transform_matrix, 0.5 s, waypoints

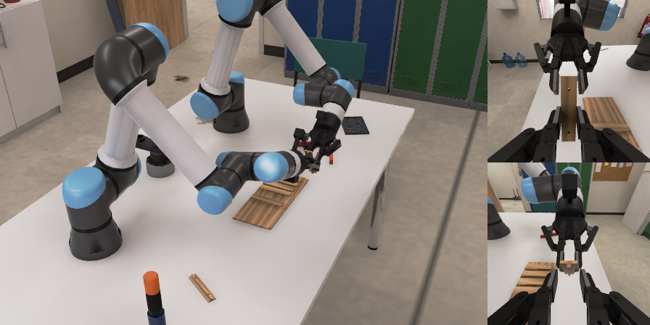R 554 -25 200, 0 91 -42, 100 0 1, 34. L 555 38 180, -1 -90 -43, -100 2 -2, 22. Camera 1014 -1300 1013, -40 76 -52, 89 45 -2
right matrix: -0.011 1.000 0.004 0.554 0.416 0.001 0.909 -0.025 0.909 0.012 -0.416 0.200; gripper: 0.034
left matrix: -0.025 -1.000 -0.011 0.555 -0.434 0.021 -0.901 0.038 0.901 -0.018 -0.434 0.180; gripper: 0.022

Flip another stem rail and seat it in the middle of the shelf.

right matrix: 0.459 0.888 0.009 0.539 0.521 -0.277 0.807 -0.125 0.719 -0.366 -0.591 0.187; gripper: 0.045
left matrix: -0.439 -0.895 -0.085 0.513 -0.636 0.376 -0.674 0.037 0.635 -0.242 -0.734 0.155; gripper: 0.017
